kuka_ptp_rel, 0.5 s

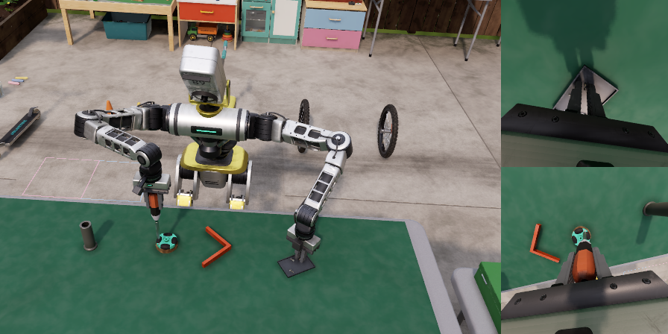R joints 114 33 -99 97 -70 91 -117, 438 -121 225, 0 0 -100, 0 -100 0, 30. L joints 111 66 -135 98 -85 63 172, 418 389 15, 0 0 -100, 58 82 0, 11. Torso joints 324. Base. Camera 1525 248 1286, -78 -4 -62, -9 99 5

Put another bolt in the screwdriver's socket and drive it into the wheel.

R: PTP_REL {A1 0.07, A2 -0.03, A3 0.04, A4 -0.06, A5 0.06, A6 0.08, A7 -0.01}
R: GRIP(0.0)
L: PTP_REL {A1 -3.63, A2 0.29, A3 4.79, A4 -0.71, A5 -1.14, A6 1.61, A7 0.22}
